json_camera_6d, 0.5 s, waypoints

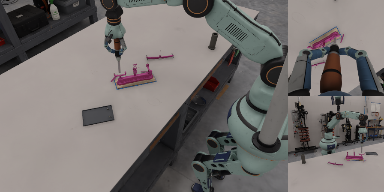R -131 -221 1051, -2 67 74, -74 -51 44, 22, tips 0 -25 144, 14 7 142, -14 7 142. Base. Camera 836, -1 -69 -73
{"arm": {"position": [-0.131, -0.221, 1.051], "rotation": [-0.677, 0.540, -0.500, -0.735, -0.512, 0.444], "gripper": 0.022, "thumb": [0.000, -0.025, 0.144], "index": [0.014, 0.007, 0.142], "middle": [-0.014, 0.007, 0.142]}, "base": [0.000, 0.000, 0.000]}

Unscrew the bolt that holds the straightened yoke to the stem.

{"arm": {"position": [-0.129, -0.221, 1.053], "rotation": [-0.986, 0.110, -0.124, -0.165, -0.732, 0.661], "gripper": 0.007, "thumb": [0.000, 0.004, 0.128], "index": [-0.006, -0.010, 0.125], "middle": [0.005, -0.010, 0.126]}, "base": [0.000, 0.000, 0.000]}
